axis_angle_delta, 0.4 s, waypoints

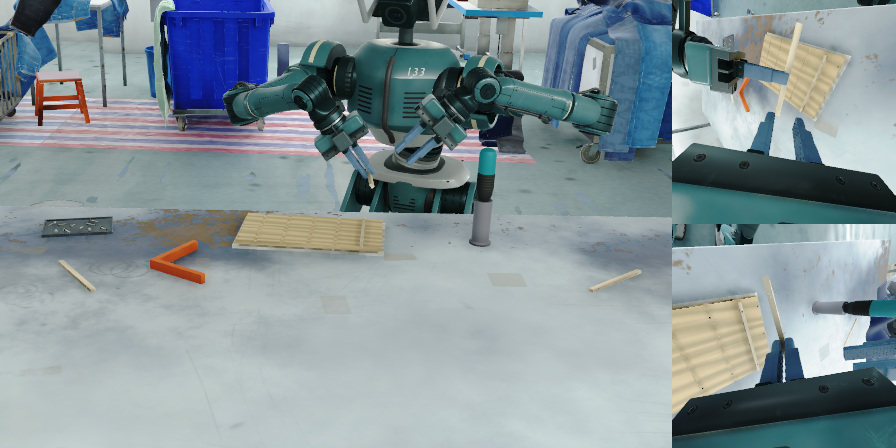R 458 70 153, -25 55 -80, -33 73 60, 5. L 465 158 206, 31 -64 -71, -30 64 -71, 26. Base. Camera 2154 696 705, -87 -36 -35, -39 92 3

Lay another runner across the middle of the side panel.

right position: 4.4 -9.3 -7.0; rotation: -0.91 -0.37 -0.17 27.6; gripper: 0.0
left position: -0.1 0.3 0.3
base: 0.0 0.0 0.0
